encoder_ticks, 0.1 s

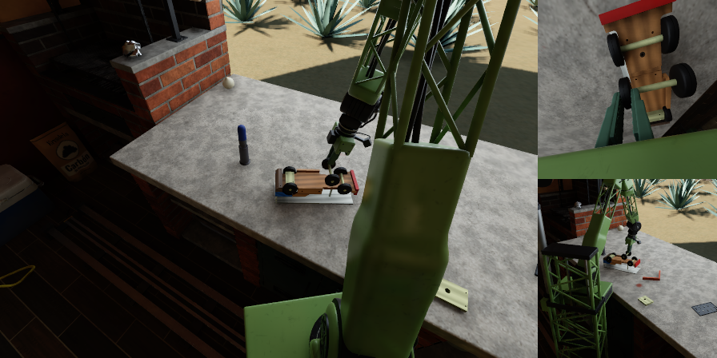R joints 17 28 132 26 24 58, 606 -120 135, 2 19 -98, -99 16 1, 13. Torso joints 580. Base. Head -8 48. Camera 18 184 739, 66 -9 -74, -14 -99 0
2242,2366,3551,2348,2322,2704,13,580,0,0,2048,1958,2594

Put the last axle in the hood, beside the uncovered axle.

2241,2375,3555,2363,2308,2686,0,580,0,0,2048,1959,2595
